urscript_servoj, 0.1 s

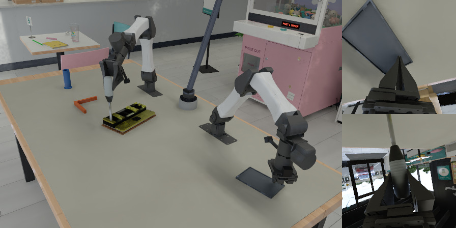R joints 37 7 97 16 90 0, 452 -1 205, 69 52 -51, -60 80 1, 37. L joints -76 38 77 66 90 -22, 139 680 24, 0 0 -100, -81 59 0, 2. Camera 965 1171 723, -52 -72 -45, -82 58 3
servoj([0.6511, 0.1213, 1.6924, 0.2876, 1.5699, 0.0064]) # right
rq_move(129) # right
servoj([-1.3248, 0.6560, 1.3390, 1.1488, 1.5671, -0.3856]) # left
rq_move(249) # left

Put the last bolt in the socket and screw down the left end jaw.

servoj([0.6511, 0.1045, 1.7194, 0.2641, 1.5703, 0.0064]) # right
rq_move(163) # right
servoj([-1.3233, 0.6450, 1.3390, 1.1493, 1.5688, -0.4929]) # left
rq_move(255) # left
